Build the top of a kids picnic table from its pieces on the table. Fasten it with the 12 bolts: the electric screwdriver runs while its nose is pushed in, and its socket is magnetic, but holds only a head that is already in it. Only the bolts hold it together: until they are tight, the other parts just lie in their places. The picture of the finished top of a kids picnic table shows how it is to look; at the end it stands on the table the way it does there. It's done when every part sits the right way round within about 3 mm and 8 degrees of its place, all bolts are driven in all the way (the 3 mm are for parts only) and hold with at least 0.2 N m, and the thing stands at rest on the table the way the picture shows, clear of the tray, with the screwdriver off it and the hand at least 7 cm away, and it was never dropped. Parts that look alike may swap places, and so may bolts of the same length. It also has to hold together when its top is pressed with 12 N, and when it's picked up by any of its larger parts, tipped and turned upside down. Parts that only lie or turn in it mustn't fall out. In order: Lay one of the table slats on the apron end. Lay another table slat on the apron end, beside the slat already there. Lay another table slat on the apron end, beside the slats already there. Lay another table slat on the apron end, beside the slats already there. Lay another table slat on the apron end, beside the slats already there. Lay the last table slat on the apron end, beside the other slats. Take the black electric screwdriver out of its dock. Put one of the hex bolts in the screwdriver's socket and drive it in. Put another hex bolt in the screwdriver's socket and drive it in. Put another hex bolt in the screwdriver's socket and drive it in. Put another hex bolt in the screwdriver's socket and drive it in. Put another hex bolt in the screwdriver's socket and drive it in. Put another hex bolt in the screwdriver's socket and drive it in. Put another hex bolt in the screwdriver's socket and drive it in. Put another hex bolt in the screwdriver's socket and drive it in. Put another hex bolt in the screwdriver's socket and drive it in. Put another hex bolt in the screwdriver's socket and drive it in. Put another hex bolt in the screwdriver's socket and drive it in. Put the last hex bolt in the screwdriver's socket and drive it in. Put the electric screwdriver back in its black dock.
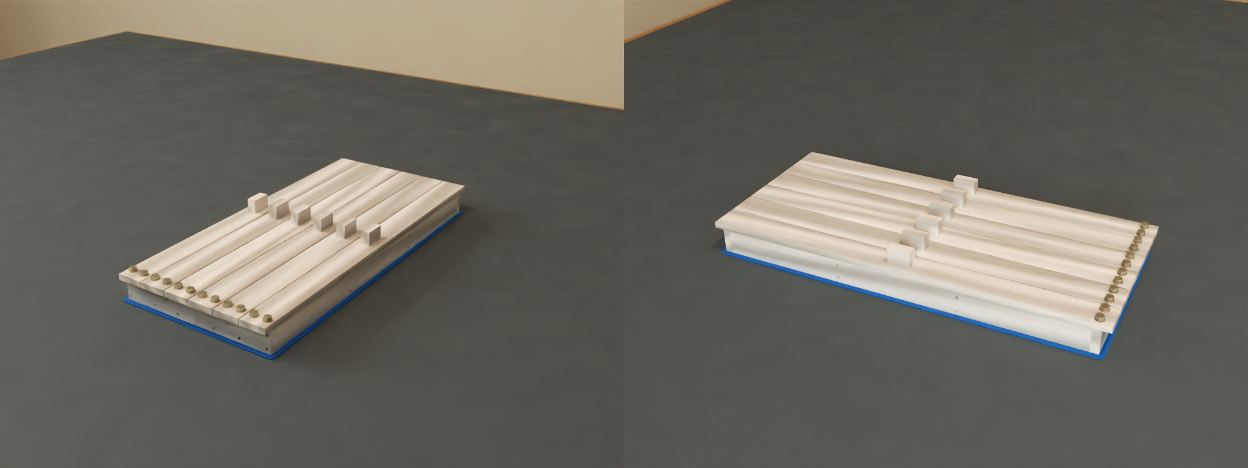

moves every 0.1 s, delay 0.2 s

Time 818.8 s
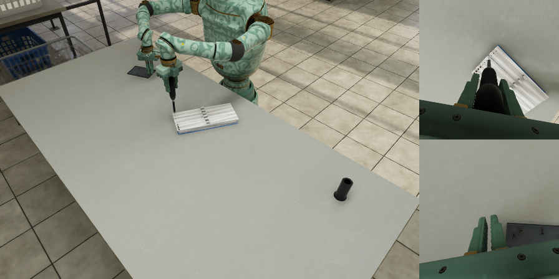C545 R413731621499600490401501515008e406667697 L457695524502600498571500570034e525656539

R489505544521528489500 L501509496
R490505541520527488500 L500505499
R492506535516524489500 L500502501
R494509527512518491500
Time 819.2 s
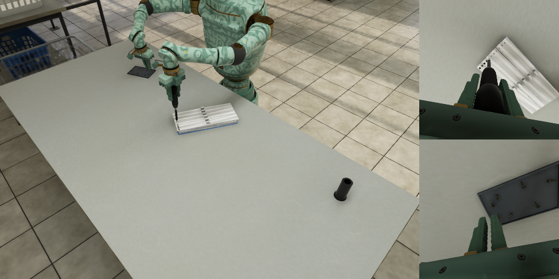C545 R407734640514597519416501555008e406666700 L459701517502600497571501571034e527659538

R497511517507511494500
R499513508504506496500
R500510502
R500507501
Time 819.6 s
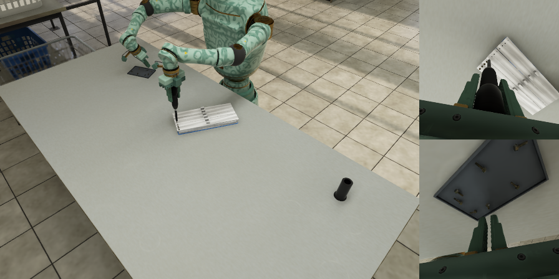C545 R405739652534589530435500576008e406669701 L459702517502600497571501571034e527660538

R500504501
hold
hold
R501499500
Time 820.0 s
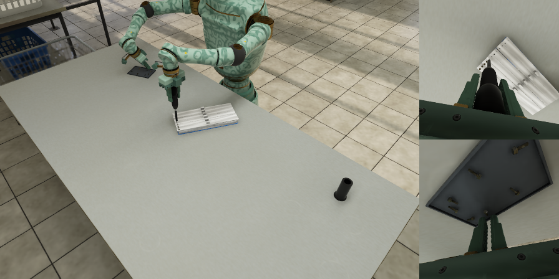C545 R404741652535589530436499577008e406670701 L459702517502600497571501571034e527660538

hold
hold
hold
hold
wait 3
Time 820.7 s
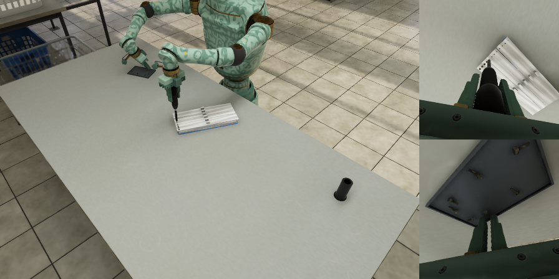C545 R405742652535589530436499577008e406670701 L459702517502600497571501571034e527660538

hold
hold
hold
hold
hold
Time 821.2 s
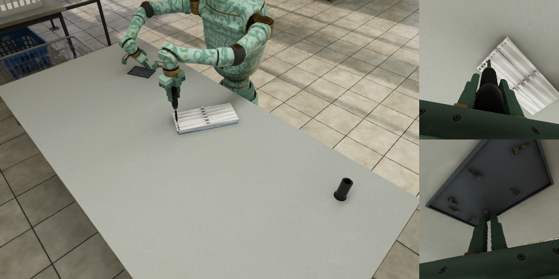C545 R405742652535589530436499577008e406670701 L459702517502600497571501571034e527660538

hold
hold
hold
hold
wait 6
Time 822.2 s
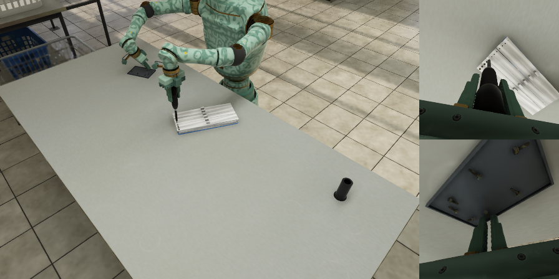C545 R405742652535589530436499577008e406670701 L459702517502600497571501571034e527660538

hold
hold
hold
hold
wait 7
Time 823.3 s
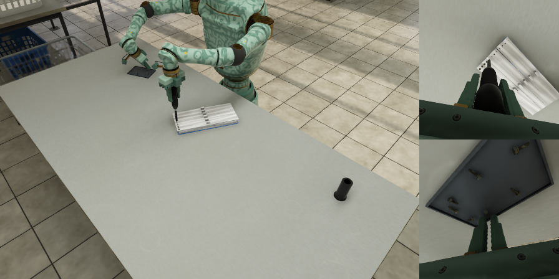C545 R405742652535589530436499577008e406670701 L459702517502600497571501571034e527660538

hold
hold
hold
hold
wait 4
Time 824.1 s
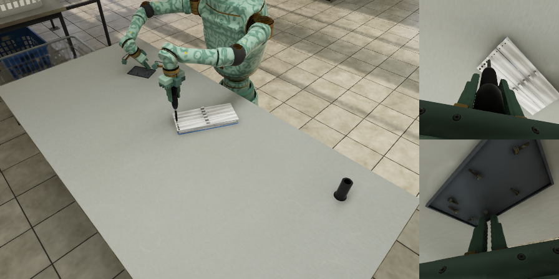C545 R405742652535589530436499577008e406670701 L459702517502600497571501571034e527660538

hold
hold
hold
hold
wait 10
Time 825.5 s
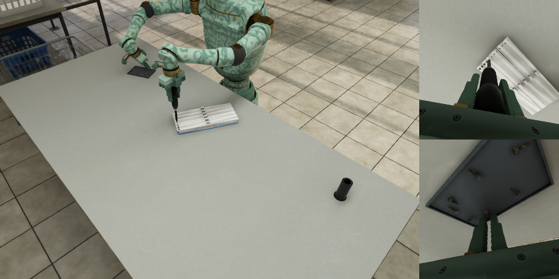C545 R405742652535589530436499577008e406670701 L459702517502600497571501571034e527660538

hold
hold
hold
hold
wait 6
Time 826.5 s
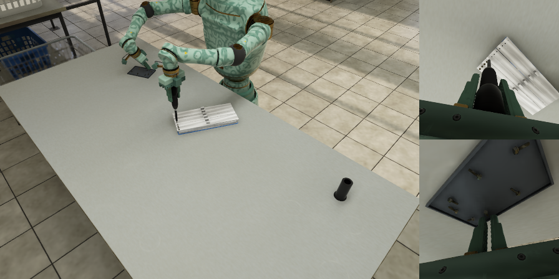C545 R405742652535589530436499577008e406670701 L459702517502600497571501571034e527660538

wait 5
L501499500
R501501500 L501501500
R501502500 L501502501
R501503500 L501502501
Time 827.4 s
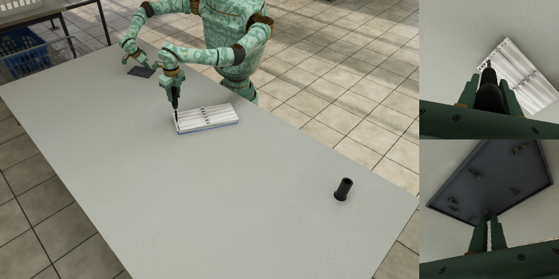C545 R405742652535589530436499577008e406670700 L459702517502600497571501571034e527660538

R501502501 L501501501
R501502501 L501501501
R501501500 L500500501
R501501500 L500500501
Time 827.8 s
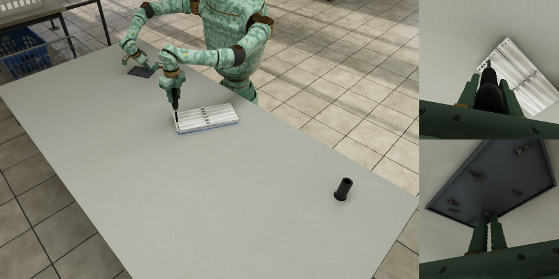C545 R405743652535589530436499577008e406671700 L459703517502600497571501571034e527661538

hold
hold
R501500501500500500503 L501499500
R501500501500500500503
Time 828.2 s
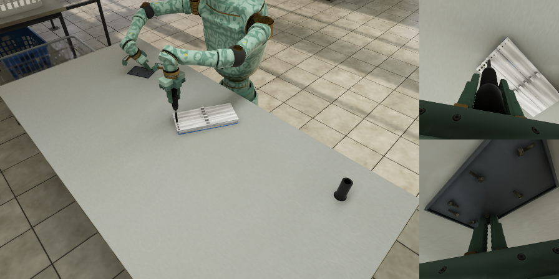C545 R405743652535589530436499577008e406671700 L459704517502600497571501571034e527661538

R500500501500500500503
R500500501500500500503
R500500500500500500503
R501500500500500500496
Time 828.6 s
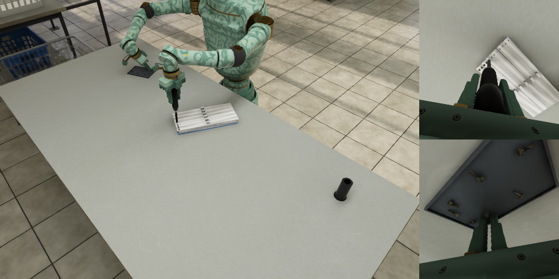C545 R405743652535589530436499577007e406671700 L459704517502600497571501571034e527661538

hold
hold
R501500501500500500495
hold
